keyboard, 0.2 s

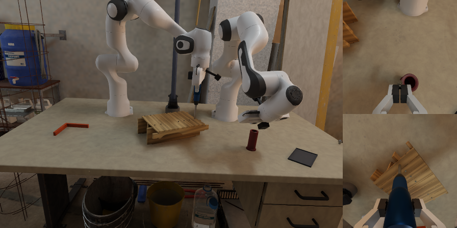R 146 248 1104, 0 100 0, -26 0 -97, 36. L 401 362 964, -14 66 74, 98 -1 20, 2. Camera 515, 2 33 94, 100 -5 0

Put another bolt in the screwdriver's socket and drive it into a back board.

R> f1 x9 L> a27 r3 s2 i4 q14 j2 x2
